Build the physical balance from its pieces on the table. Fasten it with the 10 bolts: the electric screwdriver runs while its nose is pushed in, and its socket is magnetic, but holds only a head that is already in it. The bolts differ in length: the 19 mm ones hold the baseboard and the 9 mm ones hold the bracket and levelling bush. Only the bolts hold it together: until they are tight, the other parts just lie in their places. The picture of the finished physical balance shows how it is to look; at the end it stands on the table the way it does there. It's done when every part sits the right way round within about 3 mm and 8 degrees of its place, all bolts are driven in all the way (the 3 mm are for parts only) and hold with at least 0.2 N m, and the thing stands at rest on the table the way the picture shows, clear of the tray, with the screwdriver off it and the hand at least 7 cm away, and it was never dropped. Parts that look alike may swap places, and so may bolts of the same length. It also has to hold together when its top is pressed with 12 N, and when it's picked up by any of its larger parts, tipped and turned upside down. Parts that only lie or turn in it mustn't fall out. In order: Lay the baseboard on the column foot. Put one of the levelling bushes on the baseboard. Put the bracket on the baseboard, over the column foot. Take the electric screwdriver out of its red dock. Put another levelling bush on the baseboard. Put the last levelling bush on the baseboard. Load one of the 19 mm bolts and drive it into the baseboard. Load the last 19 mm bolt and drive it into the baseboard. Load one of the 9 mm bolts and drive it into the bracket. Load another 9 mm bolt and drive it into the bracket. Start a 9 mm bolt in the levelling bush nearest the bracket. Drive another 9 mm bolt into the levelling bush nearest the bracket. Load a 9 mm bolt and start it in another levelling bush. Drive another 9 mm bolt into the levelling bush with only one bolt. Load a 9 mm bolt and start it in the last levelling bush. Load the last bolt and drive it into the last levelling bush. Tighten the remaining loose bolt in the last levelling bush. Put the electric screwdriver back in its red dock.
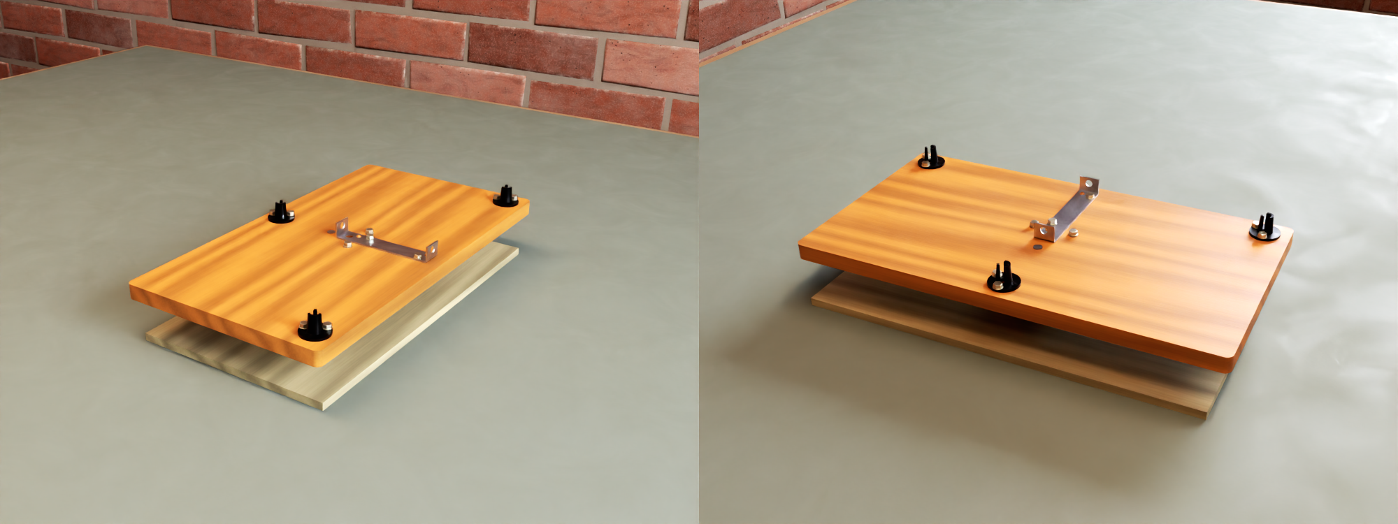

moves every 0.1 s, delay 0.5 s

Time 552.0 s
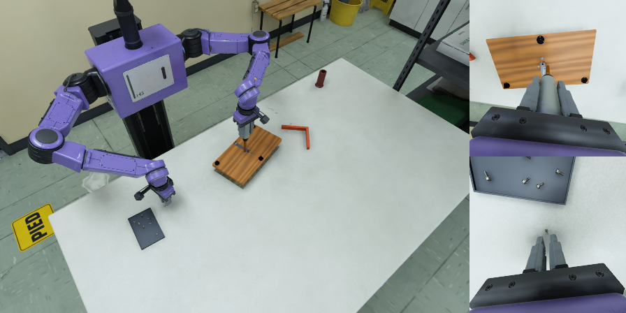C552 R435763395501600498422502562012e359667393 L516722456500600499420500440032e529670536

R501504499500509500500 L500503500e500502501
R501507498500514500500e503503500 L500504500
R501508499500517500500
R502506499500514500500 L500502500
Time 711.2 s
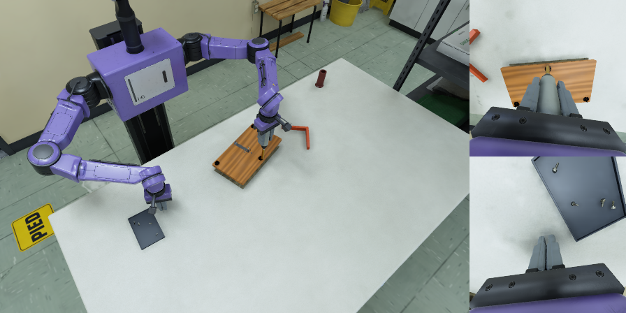C552 R432766391501600499402501480006e350685394 L535722446500600498420499441032e528673528

hold
hold
hold
R500499500e499503500
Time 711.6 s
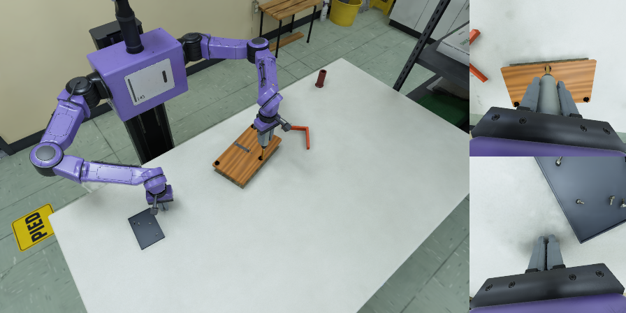C552 R432768392502600499402502480013e351686394 L535722446500600498419499441032e528673528

R500495500500500500500
R500491501
R499489506
R498491513
R497493515
R497494513
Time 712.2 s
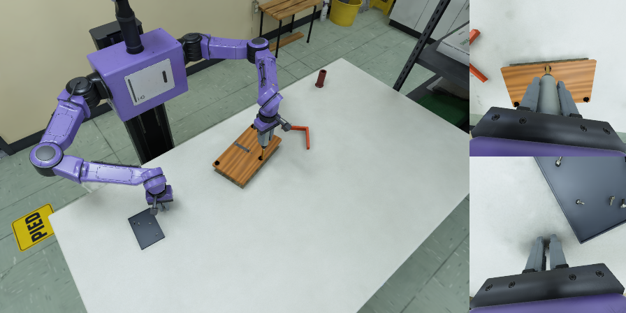C552 R432768392502600499402502480013e351687394 L535722446500600498419499441032e528674528

R498496508
R499498504
hold
hold
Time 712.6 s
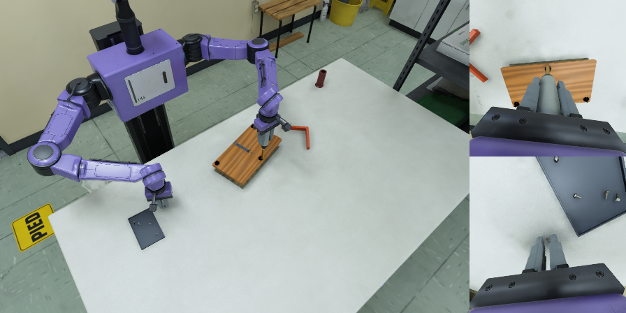C552 R432765395502600499402502480013e350686394 L535722446500600498419499441032e527674528

hold
hold
hold
hold
